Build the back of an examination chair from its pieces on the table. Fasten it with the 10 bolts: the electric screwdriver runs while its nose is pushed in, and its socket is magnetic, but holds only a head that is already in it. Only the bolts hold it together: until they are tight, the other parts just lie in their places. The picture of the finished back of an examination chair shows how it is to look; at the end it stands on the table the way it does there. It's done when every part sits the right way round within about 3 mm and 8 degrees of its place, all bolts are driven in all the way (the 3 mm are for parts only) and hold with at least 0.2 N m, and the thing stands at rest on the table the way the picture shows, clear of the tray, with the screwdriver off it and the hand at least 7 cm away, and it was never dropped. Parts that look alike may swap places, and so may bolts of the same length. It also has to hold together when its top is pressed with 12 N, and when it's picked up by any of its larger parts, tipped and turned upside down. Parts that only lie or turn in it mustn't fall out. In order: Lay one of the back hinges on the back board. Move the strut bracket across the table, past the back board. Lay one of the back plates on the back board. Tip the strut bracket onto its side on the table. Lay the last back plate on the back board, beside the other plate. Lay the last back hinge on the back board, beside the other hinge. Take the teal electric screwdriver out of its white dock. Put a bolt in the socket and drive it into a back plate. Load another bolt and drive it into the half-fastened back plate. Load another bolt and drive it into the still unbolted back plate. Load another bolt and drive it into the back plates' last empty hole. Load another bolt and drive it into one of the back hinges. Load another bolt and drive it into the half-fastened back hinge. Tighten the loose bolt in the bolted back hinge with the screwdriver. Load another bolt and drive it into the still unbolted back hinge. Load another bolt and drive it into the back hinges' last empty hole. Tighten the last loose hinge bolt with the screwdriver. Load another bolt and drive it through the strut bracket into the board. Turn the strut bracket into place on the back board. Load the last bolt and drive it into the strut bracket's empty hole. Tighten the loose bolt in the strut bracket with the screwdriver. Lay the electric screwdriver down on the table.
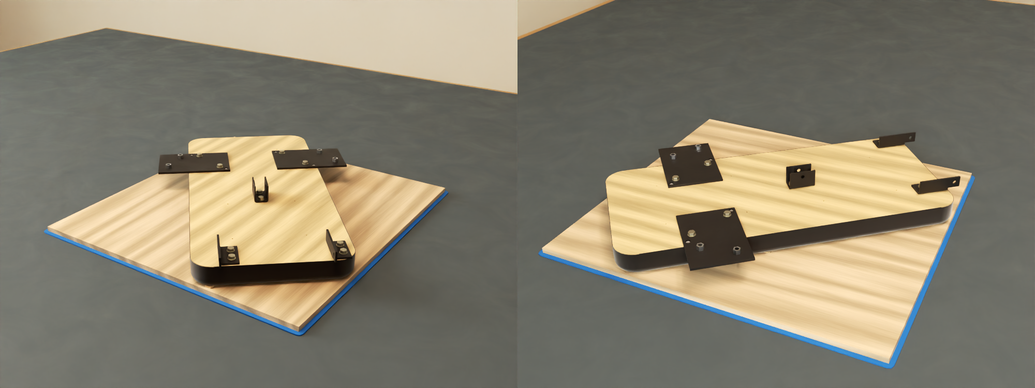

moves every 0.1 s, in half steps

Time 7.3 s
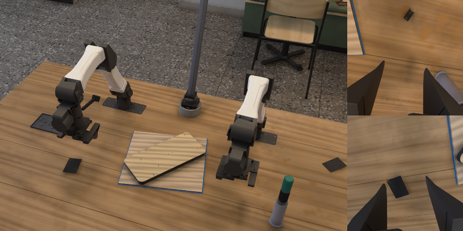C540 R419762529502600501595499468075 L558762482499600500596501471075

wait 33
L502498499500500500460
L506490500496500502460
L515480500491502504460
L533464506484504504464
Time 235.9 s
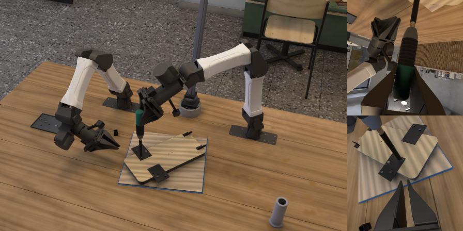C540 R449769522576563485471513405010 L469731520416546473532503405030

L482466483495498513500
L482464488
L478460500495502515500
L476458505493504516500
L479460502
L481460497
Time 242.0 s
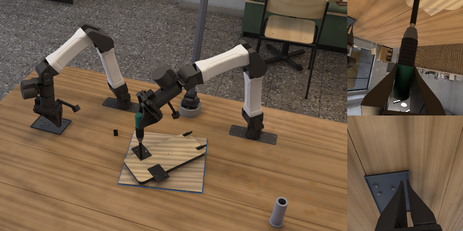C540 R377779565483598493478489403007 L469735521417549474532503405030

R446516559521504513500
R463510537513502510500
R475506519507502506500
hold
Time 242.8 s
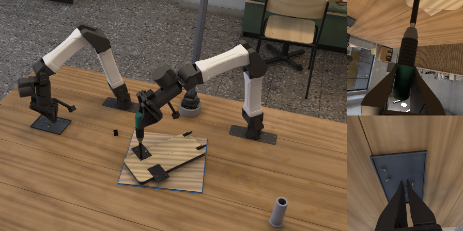C540 R371781573478597503476498403007 L469735521417549474532503405030

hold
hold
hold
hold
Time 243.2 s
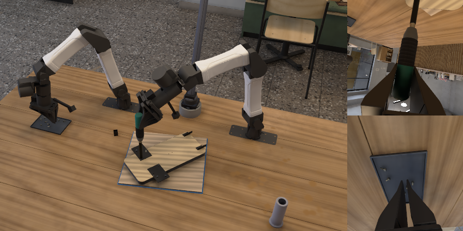C540 R371781573478597503476498403007 L469735521417549474532503405030

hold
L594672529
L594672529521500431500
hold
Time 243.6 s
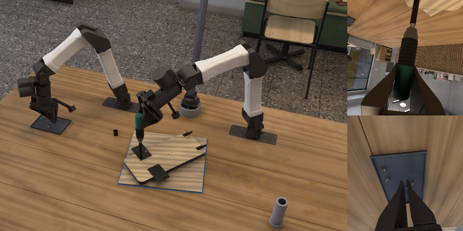C540 R371781573478597503476498403007 L469736520417549473532503405030

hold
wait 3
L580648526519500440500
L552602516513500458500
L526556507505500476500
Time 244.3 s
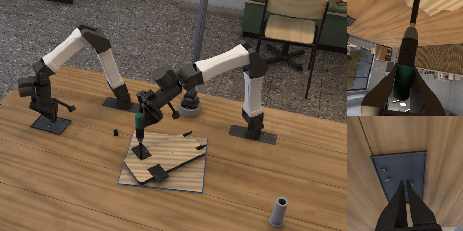C540 R371781573478597503476498403007 L468735520417548473533503406030

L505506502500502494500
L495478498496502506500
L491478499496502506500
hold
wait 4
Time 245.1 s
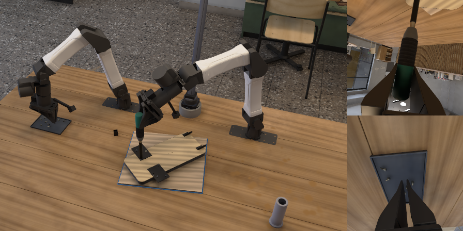C540 R371781573478597503476498403007 L468733520416547473533503405030

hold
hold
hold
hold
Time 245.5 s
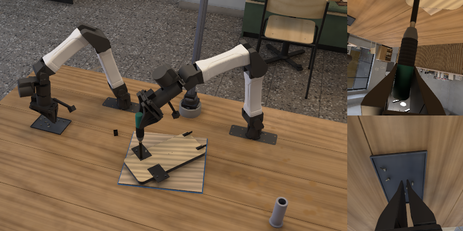C540 R371781573478597503476498403007 L468733520416547473533503405030

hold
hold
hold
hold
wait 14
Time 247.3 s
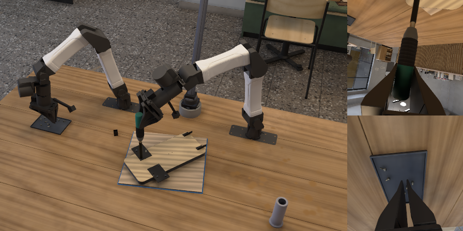C540 R371781573478597503476498403007 L468733520416547473533503405030

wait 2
R491502504
R491494504502504504500 L488468498496502510500
R491484504500510504500 L483450496493502516500
R481472506497528508500 L483438494
R469462508493548509500 L483424494493500516500
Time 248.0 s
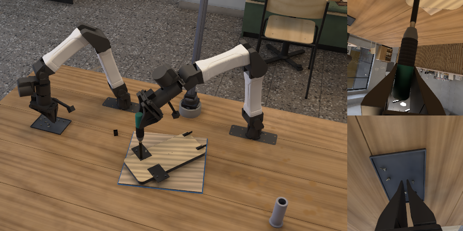C540 R370780574477597504469497405007 L468733520416548472533503406030

R454466510492570507500 L489394505492500523500
R444482512493584503500 L500362515491496532500
R439508514497584499500 L506358536490494539500
R442532517501574493500 L510368556488492546500
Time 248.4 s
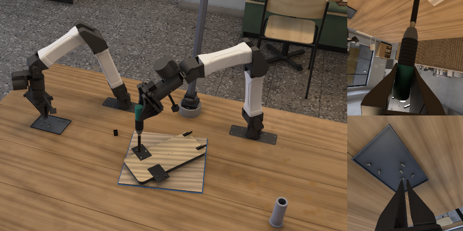C540 R360777575478597510426490433007 L469723523415543470535503406030

R459536517504554490500 L515376569491492551500
R476526514503532492500 L523382573496490554500
R489512511503516497500 L526390563499492550500
L527402550500492548500
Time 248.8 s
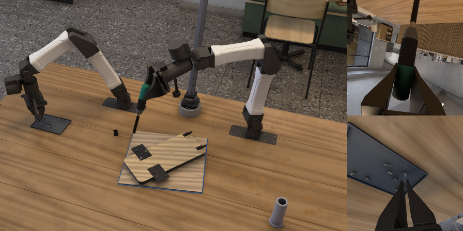C540 R355781577485598515411494454007 L473711537409524465538509408030

L520414533501494540500
L511424517501496534500
L506430509
hold
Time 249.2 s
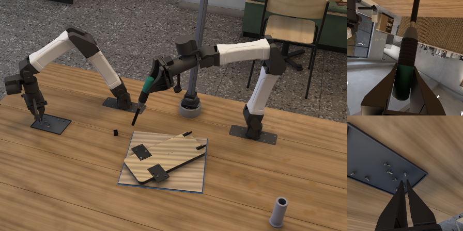C540 R355781577485598515411494454007 L475708541409517463539512409030

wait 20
R498506505
R500512504
R502520506501500497500
R502530504501498497500
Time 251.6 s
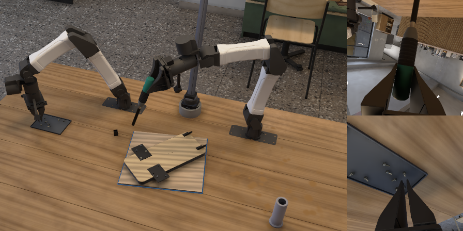C540 R354782577485598515411493454007 L475708541409517463539512409030

R504538500500496496500
R504534500
R504526498
hold
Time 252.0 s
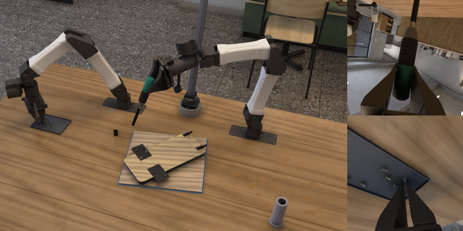C540 R354786576486598515412494453007 L475708541409517463539512409030

hold
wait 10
R504516498499498498493
hold
hold
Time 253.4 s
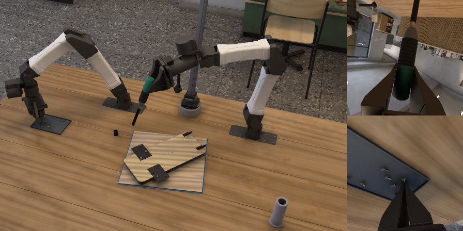C540 R354786576485598515412494452001 L475708541409517463539512409030

hold
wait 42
R504514498
R502494495497500499500
R503466490496498502500 L503436501
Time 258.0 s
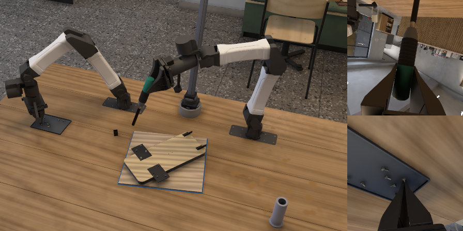C540 R355786576486598515412494452001 L475708541409517463539512409030

R512454478492496501500 L496446500501498523500
R523452460488494503500 L488462498500498522500
R533458439480490504500 L484472498499498520500
R545468419473486502500 L481480497
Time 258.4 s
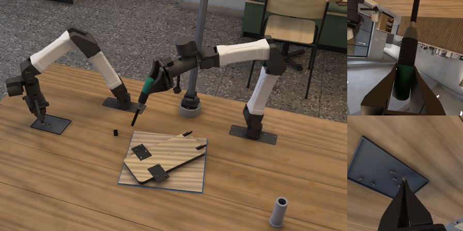C540 R359780570486599508414492449001 L475709541408516463539513409030

R561482412471484497500 L483480496
R574490412472482494500 L484480498
R582488415471482492500 L486472497
R586482420471482492500 L486464497
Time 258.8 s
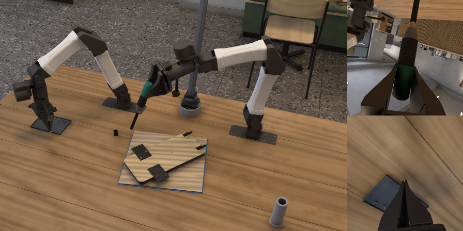C540 R373778553491599489420486441001 L473714541409517463539513409030

R589478427470482491500 L488458498
R596478433470480491500
R599478440471480488500
R603478445473480487500
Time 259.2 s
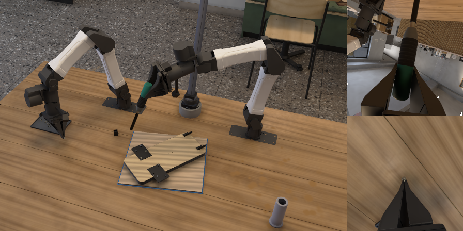C540 R391775541502596471427481434001 L473714541409517463539513409030

R605476451472480485500
R607476456474480485500
R609478464474478483500
R608478473475478482500
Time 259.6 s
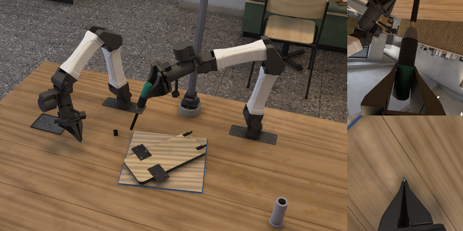C540 R412772532517589458435478427001 L473714541409517463539513409030

R609478486477478481500
R607476493479478480500
R607476502478476479500
R609474507479476476500
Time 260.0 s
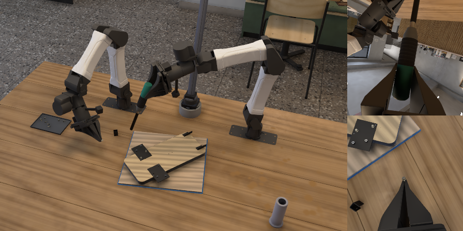C540 R433768531536579451444477421001 L473714541409517463539513409030

R605474513481476475500
R600474518482476477500
R586478521485478480500
R570482523488482481500
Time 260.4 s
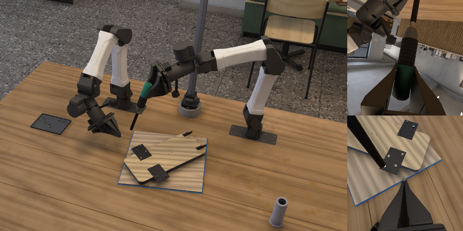C540 R452764534556567451453476415001 L473714541409517463539513409030

R547486520490488487500
R529490514493492492500
R516492507
hold
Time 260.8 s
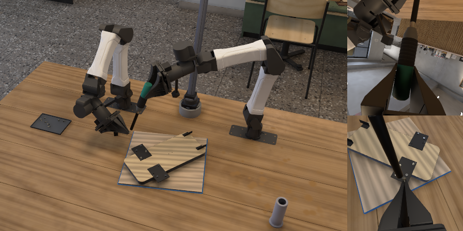C540 R458763537562562452457476413001 L473714541409517463539513409030

hold
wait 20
R508496503497496499500 L491454493
R512498504500494500500 L491456484499496518500
R512498502 L490456485
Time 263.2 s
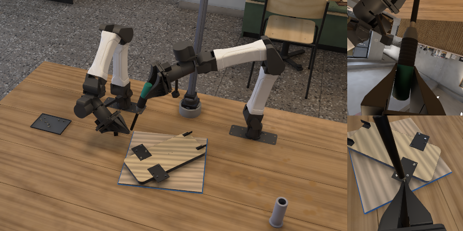C540 R459763537563562453458476412001 L473714540409517462540512409030

L487456490
L487456495499498518500
hold
R506490498497498497500 L490472496498498512500
R509480496493496494500 L492494497499500503500
R509476496493496492500 L491502495500498500500
hold
hold
L494502496
hold
L493502494
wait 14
R509478494494496491500 L495494498499500503500
